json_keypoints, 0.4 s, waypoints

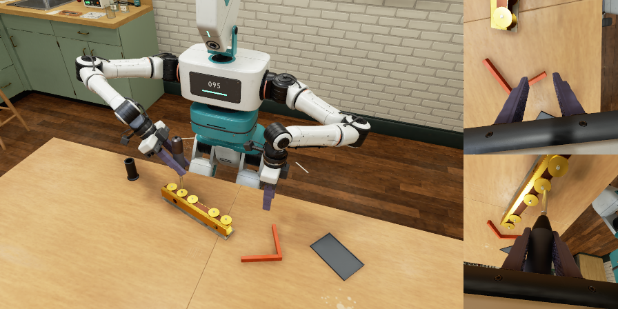R 414 -9 184, -12 60 -79, -98 -20 0, 37. L 421 300 144, 0 0 -100, -100 0 0, 45. Base. Camera 1102 401 895, -73 -25 -64, -34 94 2
{"right": {"points": [429.1, -81.5, 277.9, 442.0, -3.5, 183.4, 386.3, -14.5, 183.6]}, "left": {"points": [421.1, 299.3, 263.7, 388.9, 299.6, 143.6, 453.8, 299.8, 143.8]}, "base": [0.0, 0.0, 0.000]}

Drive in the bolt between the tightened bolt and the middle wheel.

{"right": {"points": [436.5, -80.8, 275.6, 444.8, -3.7, 181.2, 398.9, -12.8, 181.3]}, "left": {"points": [421.0, 299.4, 264.0, 388.8, 299.6, 143.9, 453.8, 299.8, 144.1]}}
